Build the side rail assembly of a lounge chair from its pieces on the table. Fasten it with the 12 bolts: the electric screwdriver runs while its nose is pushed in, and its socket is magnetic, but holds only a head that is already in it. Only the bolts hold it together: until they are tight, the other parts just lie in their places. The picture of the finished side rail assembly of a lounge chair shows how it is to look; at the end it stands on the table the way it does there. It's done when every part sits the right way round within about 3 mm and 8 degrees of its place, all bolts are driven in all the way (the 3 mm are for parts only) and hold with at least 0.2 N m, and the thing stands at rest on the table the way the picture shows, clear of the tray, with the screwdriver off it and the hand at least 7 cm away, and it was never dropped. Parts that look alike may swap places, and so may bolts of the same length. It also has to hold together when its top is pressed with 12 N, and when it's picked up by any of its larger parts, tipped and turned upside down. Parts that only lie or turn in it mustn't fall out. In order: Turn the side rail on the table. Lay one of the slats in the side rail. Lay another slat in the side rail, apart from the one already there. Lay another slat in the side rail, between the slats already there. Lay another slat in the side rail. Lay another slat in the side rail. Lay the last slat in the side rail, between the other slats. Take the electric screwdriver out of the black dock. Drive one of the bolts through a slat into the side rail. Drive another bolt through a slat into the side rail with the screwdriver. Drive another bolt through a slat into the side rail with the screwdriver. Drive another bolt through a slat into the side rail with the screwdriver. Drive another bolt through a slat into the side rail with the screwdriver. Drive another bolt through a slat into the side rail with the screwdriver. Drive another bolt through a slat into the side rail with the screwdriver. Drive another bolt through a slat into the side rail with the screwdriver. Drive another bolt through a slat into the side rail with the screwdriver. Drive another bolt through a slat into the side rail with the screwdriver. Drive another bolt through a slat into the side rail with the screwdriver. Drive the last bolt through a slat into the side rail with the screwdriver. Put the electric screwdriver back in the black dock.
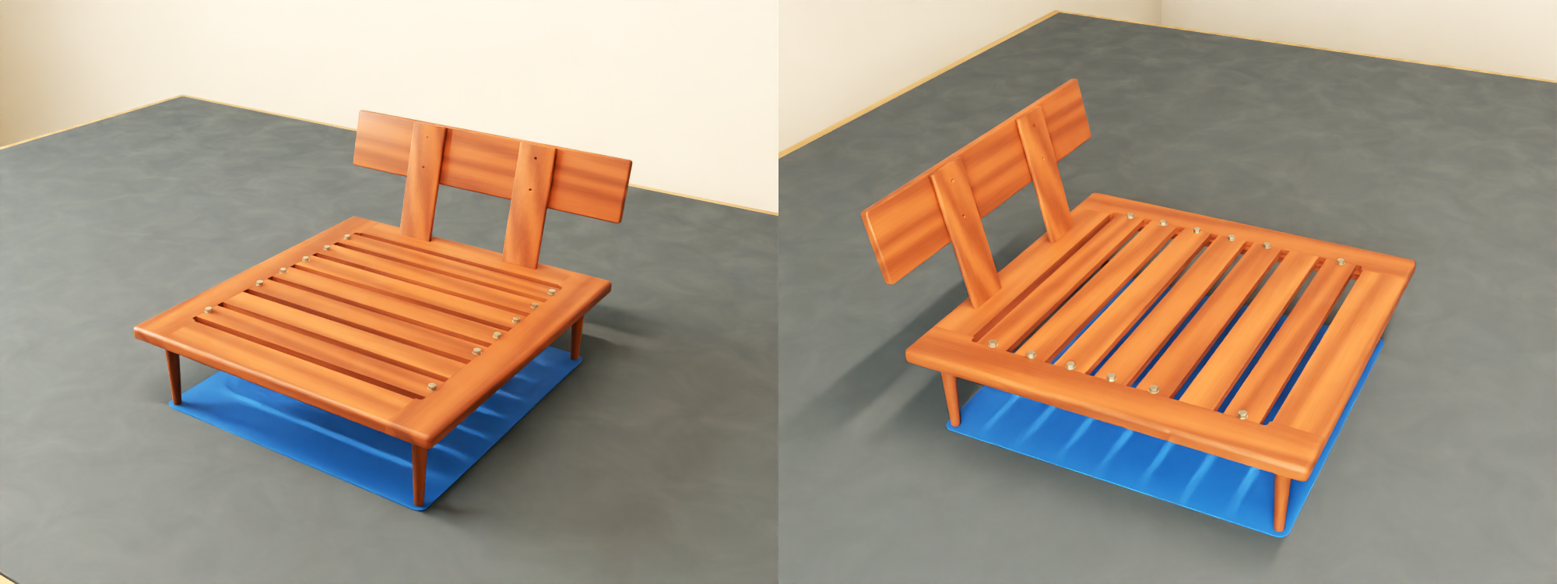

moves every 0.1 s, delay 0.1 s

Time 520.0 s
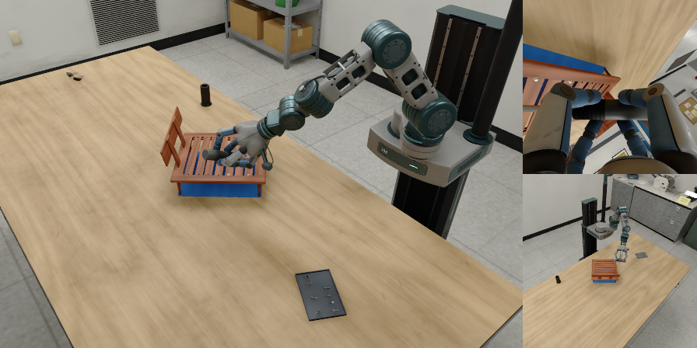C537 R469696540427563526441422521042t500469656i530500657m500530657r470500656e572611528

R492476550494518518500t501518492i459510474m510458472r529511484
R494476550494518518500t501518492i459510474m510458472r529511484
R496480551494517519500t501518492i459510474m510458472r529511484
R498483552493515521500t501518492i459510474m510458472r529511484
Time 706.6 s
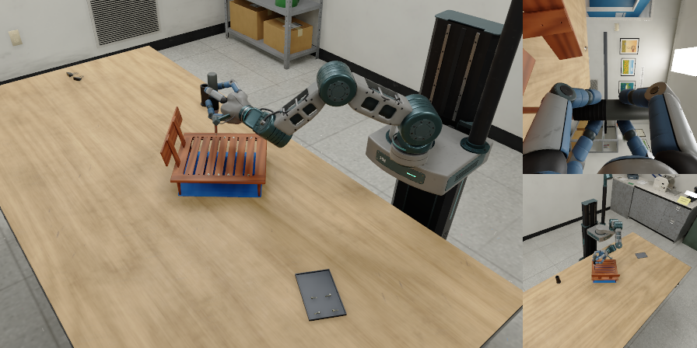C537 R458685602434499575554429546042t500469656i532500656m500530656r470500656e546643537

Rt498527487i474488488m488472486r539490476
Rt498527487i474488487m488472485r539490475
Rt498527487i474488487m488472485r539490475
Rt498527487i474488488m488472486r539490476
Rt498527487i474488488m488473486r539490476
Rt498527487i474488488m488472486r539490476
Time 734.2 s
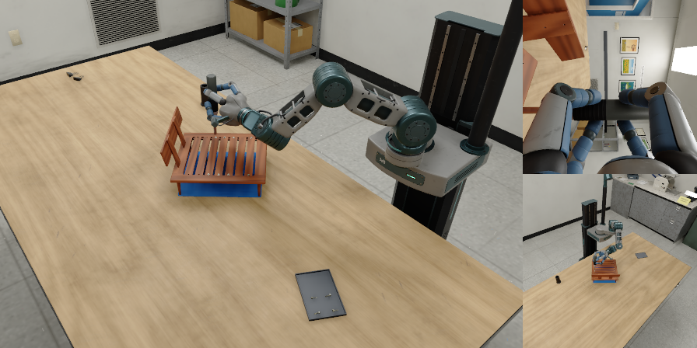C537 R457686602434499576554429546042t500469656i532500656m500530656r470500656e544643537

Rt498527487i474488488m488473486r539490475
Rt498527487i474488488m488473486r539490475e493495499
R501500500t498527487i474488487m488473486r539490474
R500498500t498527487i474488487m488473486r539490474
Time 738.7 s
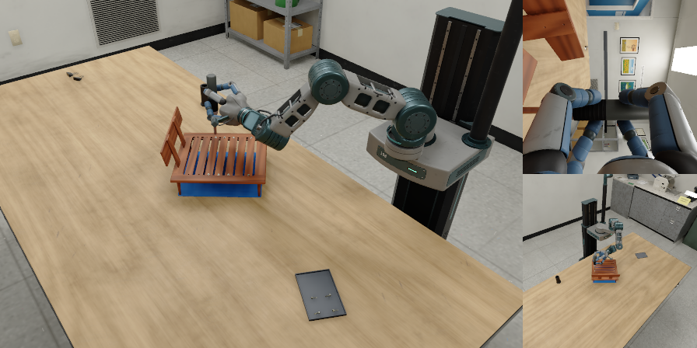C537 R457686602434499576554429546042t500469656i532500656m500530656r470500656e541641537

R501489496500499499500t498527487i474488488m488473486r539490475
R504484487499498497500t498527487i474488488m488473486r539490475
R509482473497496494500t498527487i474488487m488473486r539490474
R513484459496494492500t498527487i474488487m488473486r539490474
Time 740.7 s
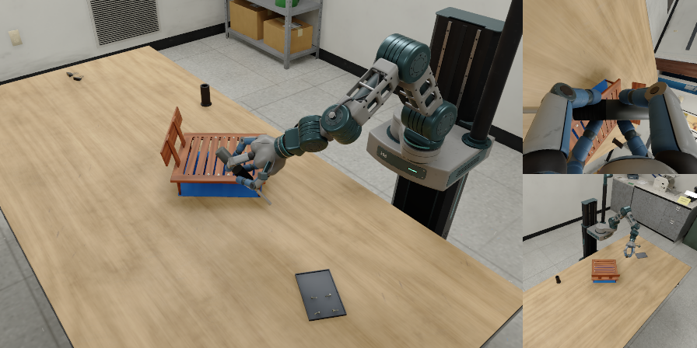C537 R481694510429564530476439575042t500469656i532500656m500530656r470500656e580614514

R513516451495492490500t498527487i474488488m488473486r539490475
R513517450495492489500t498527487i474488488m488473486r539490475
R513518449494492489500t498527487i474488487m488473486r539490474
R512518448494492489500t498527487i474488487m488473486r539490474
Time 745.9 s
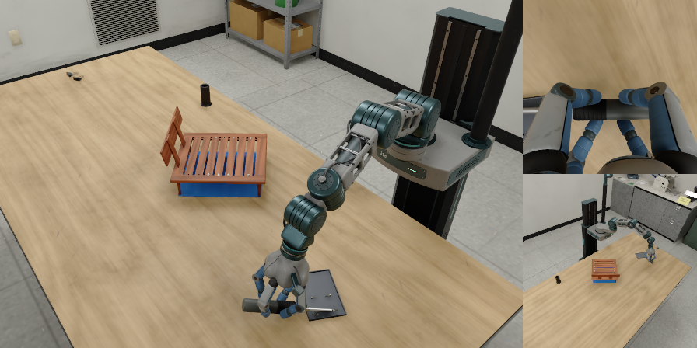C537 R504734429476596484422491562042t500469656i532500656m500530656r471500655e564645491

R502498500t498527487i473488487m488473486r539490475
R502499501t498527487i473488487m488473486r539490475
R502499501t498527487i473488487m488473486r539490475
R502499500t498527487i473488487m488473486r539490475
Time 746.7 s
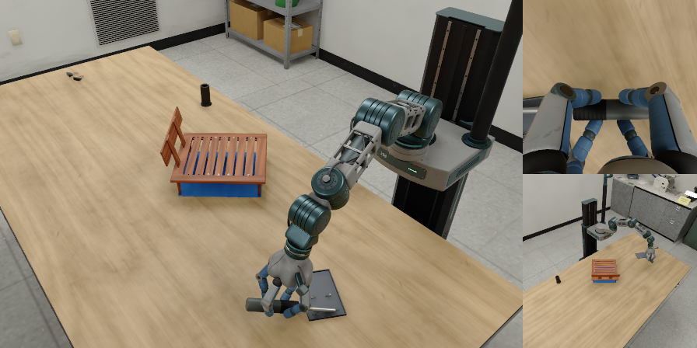C537 R507733429475595483422491562042t500469656i532500656m500530656r471500655e566643491

R505499500t498527487i473488487m488473486r539490475
R504499500t498527487i473488487m488473486r539490475
R503500501t498527487i473488487m488473486r539490475
R502499501t498527487i473488487m488473486r539490475
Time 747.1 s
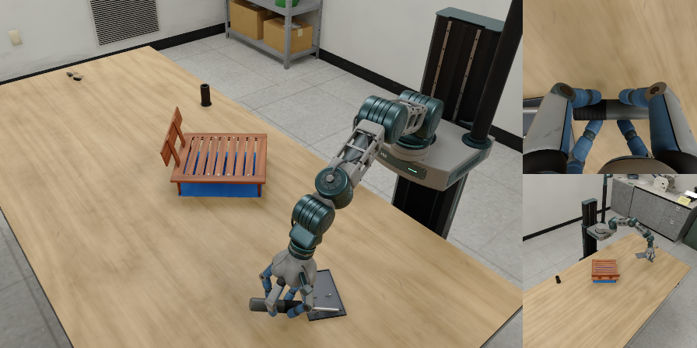C537 R509733429475595483422490562042t500469656i532500656m500530656r471500655e567642491

R502499501t498527487i473488487m488473486r539490475
Rt498527487i473488487m488473486r539490475
R500500501501500500500t498527487i473488487m488473486r539490475
R500499500504501501500t498527487i473488487m488473486r539490475
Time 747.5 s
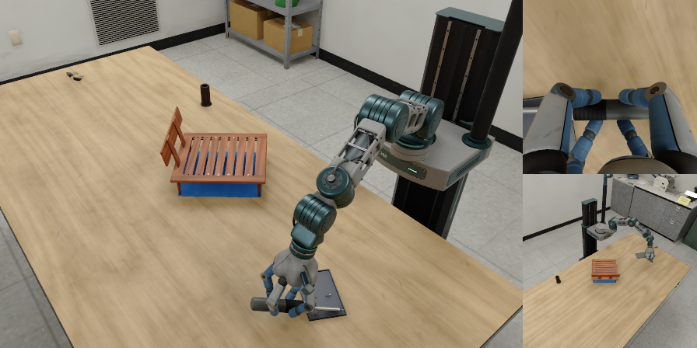C537 R509733430475595484422490562042t500469656i532500656m500530656r471500655e568641491

R500499499505501501500t498527487i473488487m488473486r539490475
R500499499497499500500t498527487i473488487m488473486r539490475
R499500502490497500500t498527487i473488487m488473486r539490475e499485512
R500499503493498500500t498527487i473488487m488473486r539490475
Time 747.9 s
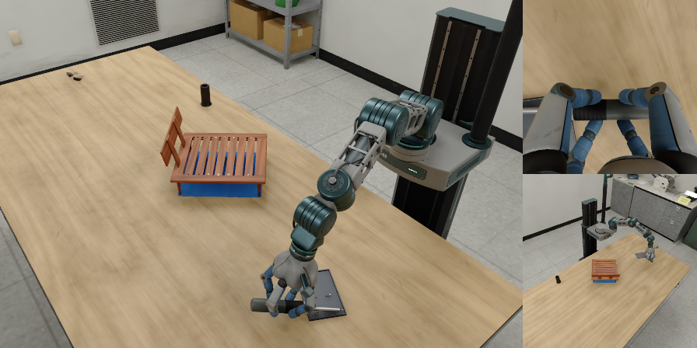C537 R509733430475595481422492562042t500469656i532500656m500530656r471500655e567641491

R502499500500500500500t498527487i473488487m488473486r539490475
R500498498503501501500t498527487i473488487m488473486r539490475
R499496500t498527487i473488487m488473486r539490475
R499494500t498527487i473488487m488473486r539490475
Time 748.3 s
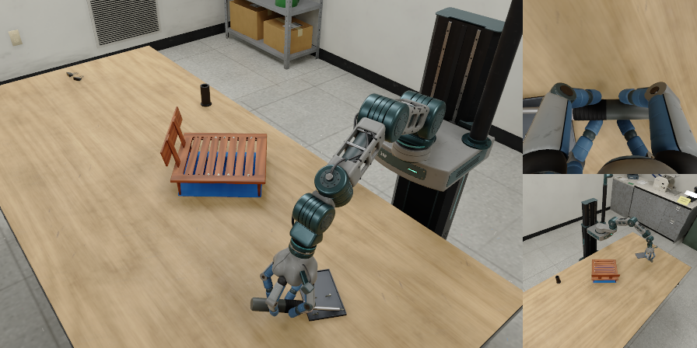C537 R509733430475595482422491562042t500469656i532500656m500530655r470500656e568641491

R500494500t498527487i473488487m488473486r539490475
R500494500t498527487i473488487m488473486r539490475
R500494500t498527487i473488487m488473486r539490475
Rt498527487i473488487m488473486r539490475
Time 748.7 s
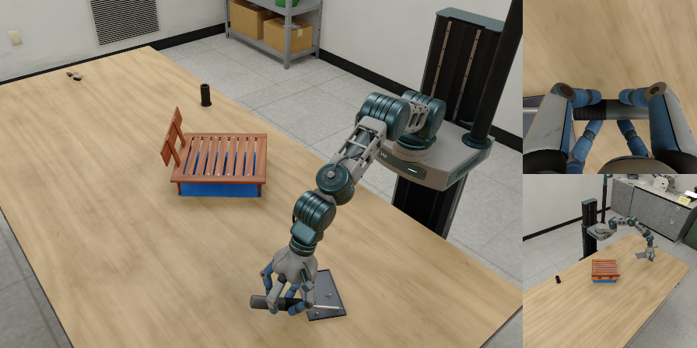C537 R509731430475595482422491562042t500469656i532500656m500530655r470500656e568640491

Rt498527487i473488487m488473486r539490475
R500498501t498527487i473488487m488473486r539490475
Rt498527487i473488487m488473486r539490475
Rt498527487i473488487m488473486r539490475
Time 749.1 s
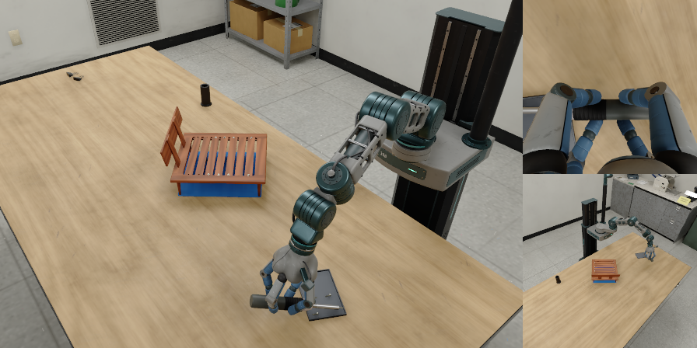C537 R509731430475595482422491562042t500469656i532500656m500530655r470500656e568640491

Rt498527487i473488487m488473486r539490475
Rt498527487i473488487m488473486r539490475
Rt498527487i473488487m488473486r539490475
Rt498527487i473488487m488473486r539490475
Rt498527487i473488487m488473486r539490475
Rt498527487i473488487m488473486r539490475
Rt498527487i473488487m488473486r539490475
Rt498527487i473488487m488473486r539490475
Rt498527487i473488487m488473486r539490475
Rt498527487i473488487m488473486r539490475
Rt498527487i473488487m488473486r539490475
Rt498527487i473488487m488473486r539490475
Rt498527487i473488487m488473486r539490475
Rt498527487i473488487m488473486r539490475
Rt498527487i473488487m488473486r539490475
Rt498527487i473488487m488473486r539490475
Rt498527487i473488487m488473486r539490475
Rt498527487i473488487m488473486r539490475
Rt498527487i473488487m488473486r539490475
Rt498527487i473488487m488473486r539490475
Rt498527487i473488487m488473486r539490475
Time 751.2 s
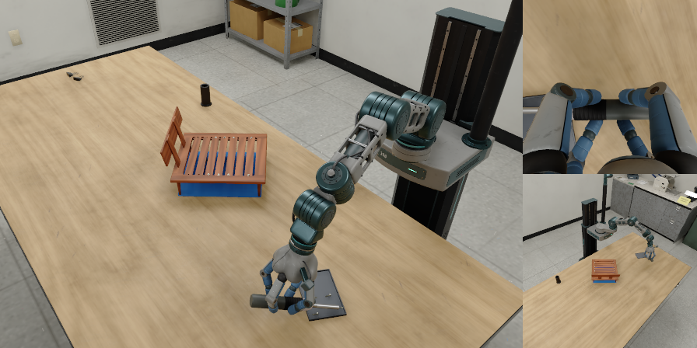C537 R509731430475595482422491562042t500469656i532500656m500530655r470500656e568640491

Rt498527487i473488487m488473486r539490475
Rt498527487i473488487m488473486r539490475
Rt498527487i473488487m488473486r539490475
Rt498527487i473488487m488473486r539490475
Rt498527487i473488487m488473486r539490475
Rt498527487i473488487m488473486r539490475
R500495500t498527487i473488487m488473486r539490475
R498488501t498527487i473488487m488473486r539490475
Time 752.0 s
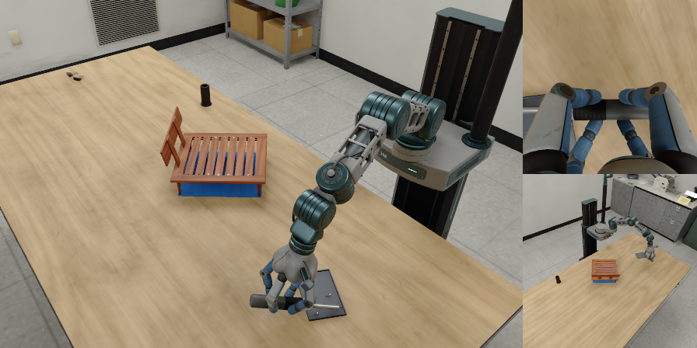C537 R509731430475595482422491562042t500469656i532500656m500530655r470500656e568640491

R492481504499502501500t498527487i473488487m488473486r539490475
R482477511499505503500t498527487i473488487m488473486r539490475
R471477518499508505500t498527487i473488487m488473486r539490475
R461480524498510507500t498527487i473488487m488473486r539490475
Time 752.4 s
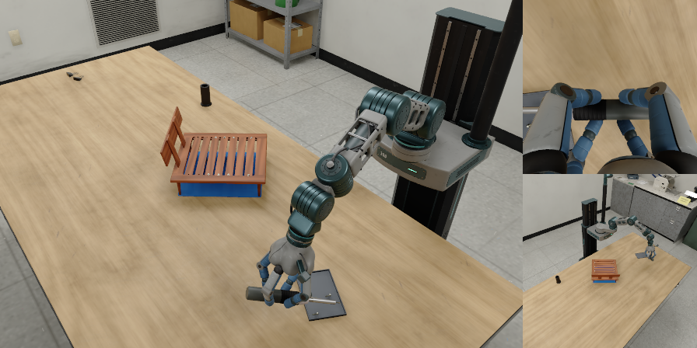C537 R503723432471594482425489566042t500469656i532500656m500530655r470500656e568636494

R456485529498511508500t498527487i473488487m488473486r539490475
R456488533499511508500t498527487i473488487m488473486r539490475
R457489534499511509500t498527487i473488487m488473486r539490475
R459490535499511509500t498527487i473488487m488473486r539490475
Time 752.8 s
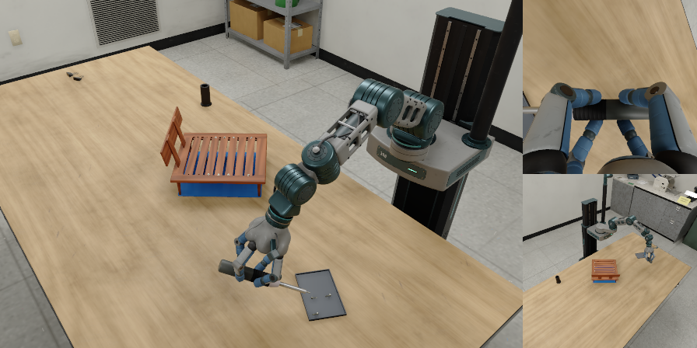C537 R487718443460590485436484575042t500469656i532500656m500530655r471500656e564634498

R462489536500511509500t498527487i473488487m488473486r539490475
R465488538501511509500t498527487i473488487m488473486r539490475
R468487540501511510500t498527487i473488487m488473486r539490475
R470487543501510510500t498527487i473488487m488473486r539490475e497498510
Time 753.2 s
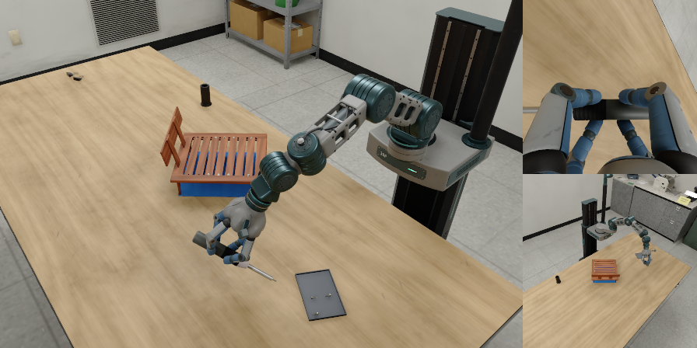C537 R469713461445583494454476585042t500469656i532500656m500530655r471500655e560633503

R471485545501510509500t498527487i473488486m488473486r539490475
R471485545502510509500t498527487i473488486m488473486r539490475
R472485546503510509500t498527487i473488487m488473486r539490475
R474486548503509509500t498527487i473488487m488473486r539490475
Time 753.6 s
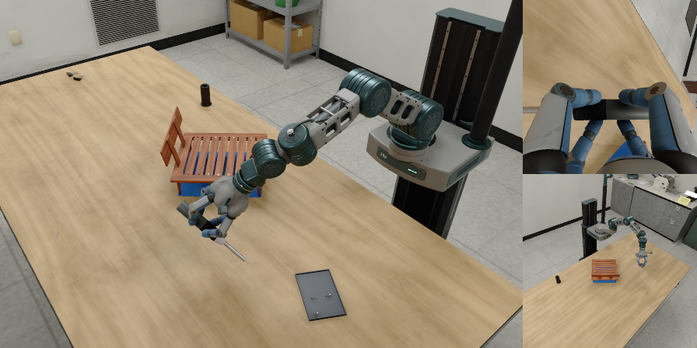C537 R458708477435576503468470590042t500469656i532500656m500530655r471500655e558632507

R476485549503509509500t498527487i473488487m488473486r539490475
R480484551503509509500t498527487i473488487m488473486r539490475
R482484550504509509500t498527487i473488487m488473486r539490475
R483484551505509509500t498527487i473488487m488473486r539490475
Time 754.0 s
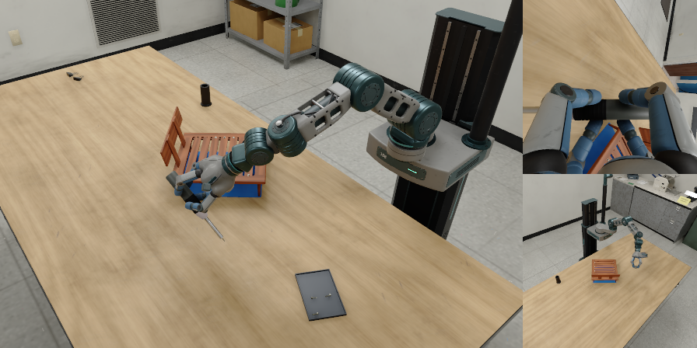C537 R446701501426565517486461591041t500469656i532500656m500530655r471500655e555631513

R484483551505509508500t498527487i473488487m488473486r539490475
R486482553505509508500t498527487i473488487m488473486r539490475
R489480553505508508500t498527487i473488487m488473486r539490475
R491480552506508508500t498527487i473488487m488473486r539490475
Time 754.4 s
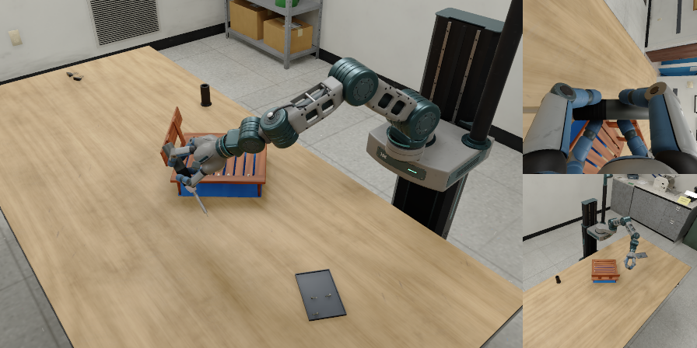C537 R440694523422554531503454589041t500469656i532500656m500530655r471500655e552629519

R493480551507508508500t498527487i473488487m488473486r539490475
R495478549507508508500t498527487i473488487m488473486r539490475
R498478549507508508500t498527487i473488487m488473486r539490475
R501481552508508508500t498527487i473488487m488473486r539490475
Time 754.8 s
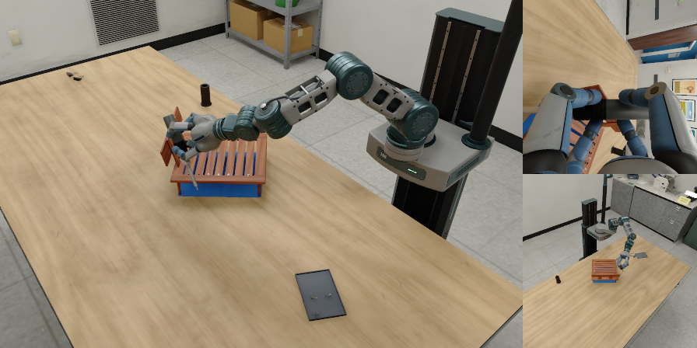C537 R437685544421542544518447583041t500469656i532500656m500530655r471500655e550628524

R504485554508508507500t498527487i473488487m488473486r539490475e497504511
R507488553509509507500t498527487i473488487m488473486r539490475
R510490551510508507500t498527487i473488487m488473486r539490475
R511495552511508507500t498527487i473488487m488473486r539490475
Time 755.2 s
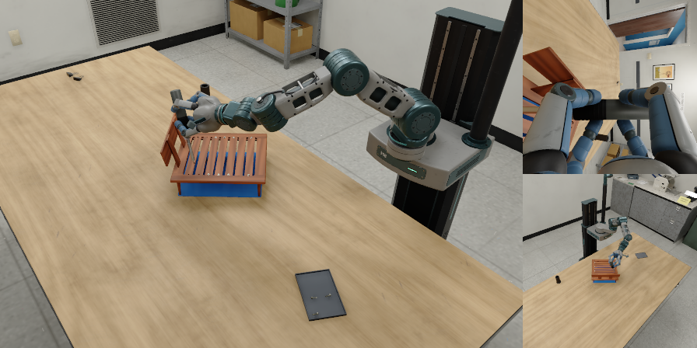C537 R439678567423527558533440573041t500469656i532500656m500530655r471500655e549630529

R513497554511508507500t498527487i473488487m488473486r539490475
R516500553511508506500t498527487i473488487m488473486r539490475
R517502549511508505500t498527487i473488487m488473486r539490475
R515506543511507504500t498527487i473488487m488473486r539490475
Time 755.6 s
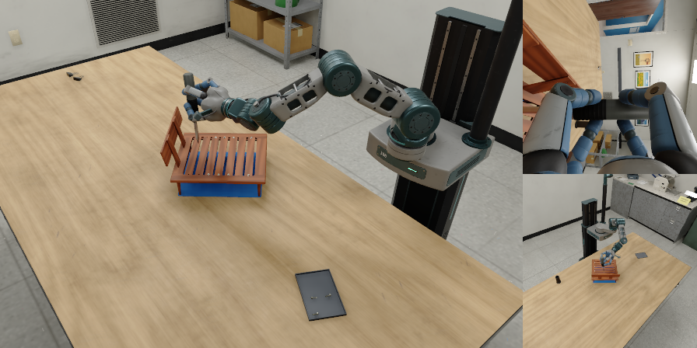C537 R445677590428510569547433558041t500469656i532500656m500530655r471500655e545634535

R511510534509506503500t498527487i473488487m488473486r539490475
R507514522506504502500t498527487i473488487m488473486r539490475
R505515511503502502500t498527487i473488487m488473486r539490475
R503513503t498527487i473488487m488473486r539490475
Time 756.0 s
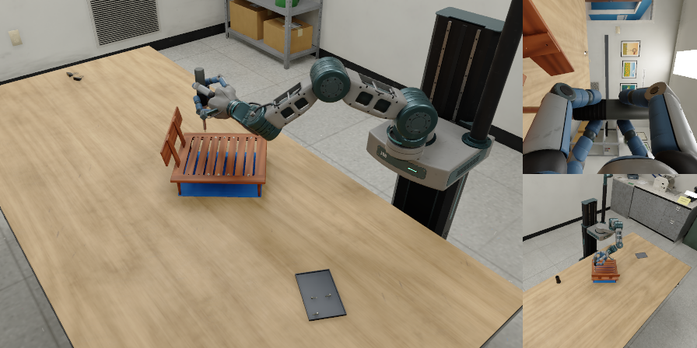C537 R449681602433500574553429547041t500469656i532500656m500530655r471500655e541640538

R502510500t498527487i473488487m488473486r539490475
Rt498527487i473488487m488473486r539490475
Rt498527487i473488487m488473486r539490476
Rt498527487i473488487m488473486r539490476
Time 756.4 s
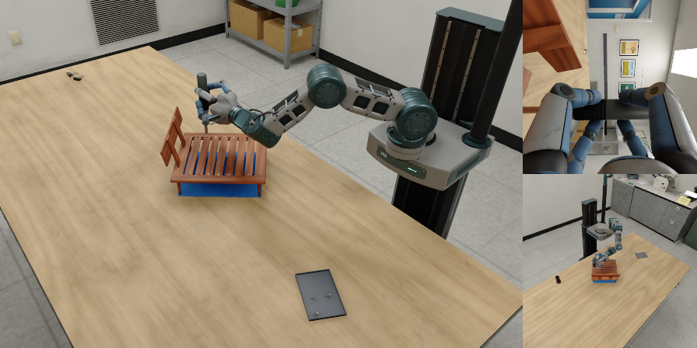C537 R450685603434499575554429546041t500469656i532500656m500530655r471500655e540644539

Rt498527487i473488487m488473486r539490475
Rt498527487i473488487m488473486r539490475
Rt498527487i473488487m488473486r539490475
Rt498527487i473488487m488473486r539490476
Rt498527487i473488487m488473486r539490476
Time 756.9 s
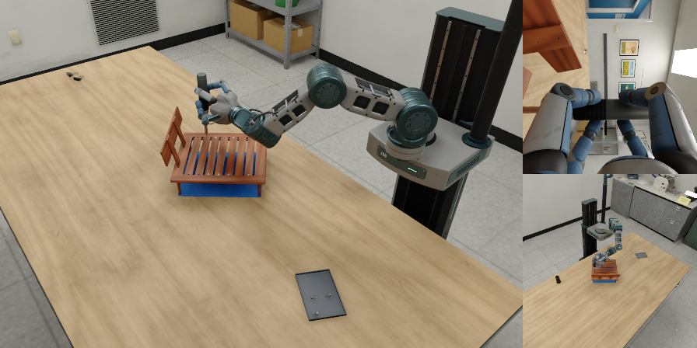C537 R450685603434499575553429547041t500469656i532500656m500530655r471500655e540644538

Rt498527487i473488487m488473486r539490475
Rt498527487i473488487m488473486r539490475
Rt498527487i473488487m488473486r539490475
Rt498527487i473488487m488473486r539490476
Rt498527487i473488487m488473486r539490476
Rt498527487i473488487m488473486r539490476
Rt498527487i473488487m488473486r539490475
Rt498527487i473488487m488473486r539490475
Rt498527487i473488487m488473486r539490476
Rt498527487i473488487m488473486r539490476
Rt498527487i473488487m488473486r539490476
Rt498527487i473488487m488473486r539490475
Rt498527487i473488487m488473486r539490475
Rt498527487i473488487m488473486r539490476
Rt498527487i473488487m488473486r539490476
Rt498527487i473488487m488473486r539490476
Rt498527487i473488487m488473486r539490476
Rt498527487i473488487m488473486r539490476
Rt498527487i473488487m488473486r539490476
R500500499t498527487i473488487m488473486r539490476
R501500498t498527487i473488487m488473486r539490476
Rt498527487i473488487m488473486r539490476
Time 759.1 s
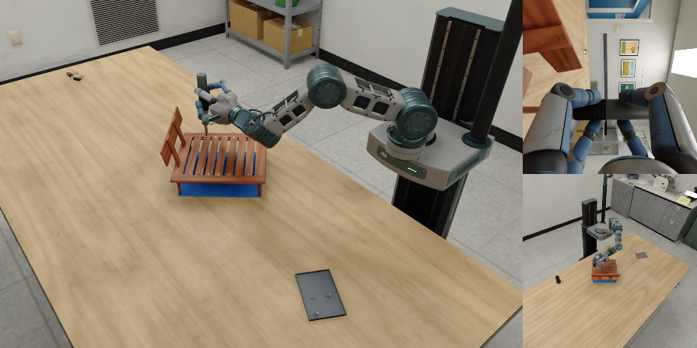C537 R450685602434499575553429547041t500469656i532500656m500530655r471500656e540644538

R501501500t498527487i473488487m488473486r539490476
Rt498527487i473488487m488473486r539490476
R500501500t498527487i473488487m488473486r539490476
R500501500t498527487i473488487m488473486r539490476
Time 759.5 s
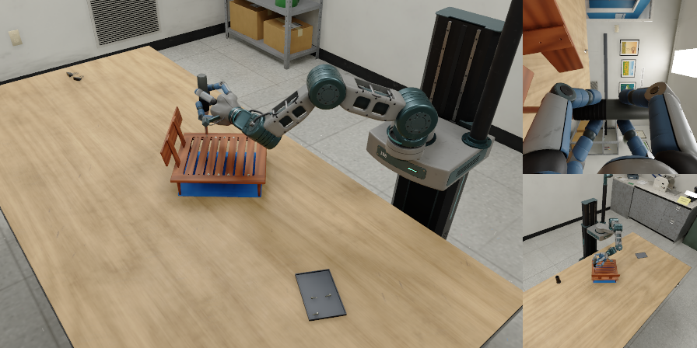C537 R450686602434499575554429547041t500469656i532500656m500530655r471500656e540645538

Rt498527487i473488487m488473486r539490476
R500501500t498527487i473488487m488473486r539490476
Rt498527487i473488487m488473486r539490476
R500501499t498527487i473488487m488473486r539490476
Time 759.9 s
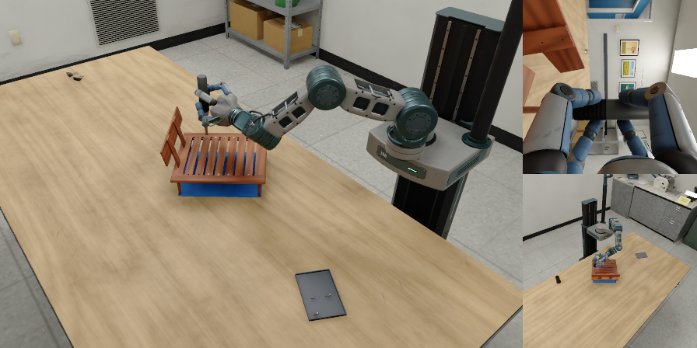C537 R450687602434499575553429547041t500469656i532500656m500530655r471500656e539645538

Rt498527487i473488487m488473486r539490476
R500501500t498527487i473488487m488473486r539490476
Rt498527487i473488487m488473486r539490476
R500501500t498527487i473488487m488473486r539490476
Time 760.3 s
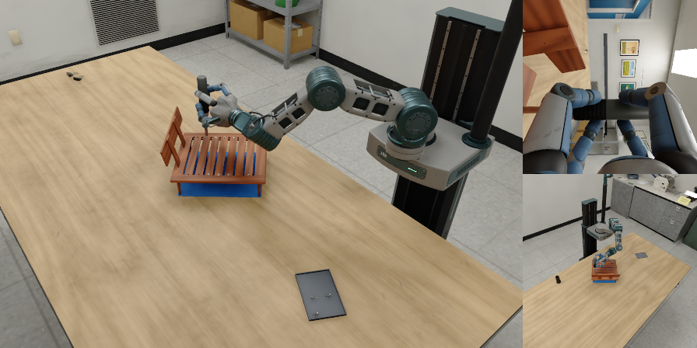C537 R450688602433499575553429546041t500469656i532500656m500530655r471500656e539646538

Rt498527487i473488487m488473486r539490476
R500501499t498527487i473488487m488473486r539490476
R499501499t498527487i473488487m488473486r539490476
R500500499t498527487i473488487m488473486r539490476
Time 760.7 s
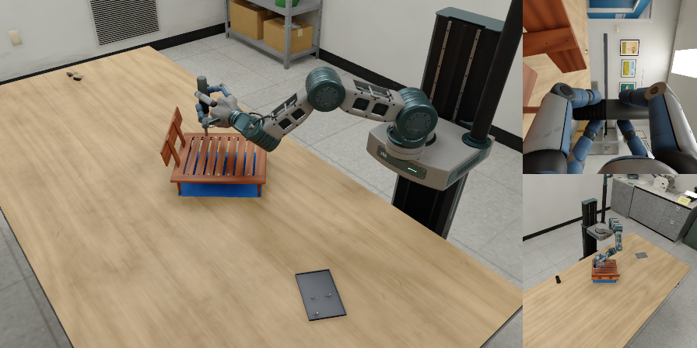C537 R450688602434499575553429546041t500469656i532500656m500530655r471500656e539646538

R503500500t498527487i473488486m488473486r539490475
R503499501t498527487i473488486m488473486r539490475
R500499503t498527487i473488487m488473486r539490476
R498500501t498527487i473488487m488473486r539490475
